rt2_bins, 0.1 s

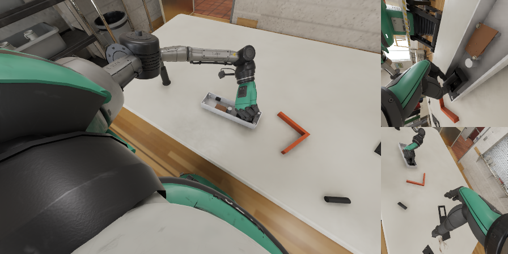R 404 -408 317, 0 0 -100, 76 65 0, 96, tips 15 -12 123, 21 102 125, 4 106 125, -13 106 121, -28 104 102. L 477 39 42, 12 -63 -77, 99 8 9, 4, tips 15 -33 124, 16 -60 124, 6 -45 63, -10 -43 56, -22 -42 51. Base. Head 35 54. Camera 122 42 493, 35 34 -87, 57 -82 -9

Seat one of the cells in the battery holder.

0 128 128 128 128 128 128 0 128 128 128 128 128 128 128 128 128 128 128 128 128 128 128 128 128 127 129 128 128 255 128 128 128 128 128 128 128 128 128 128 128 128 128 128 128 128 128 128 128 128
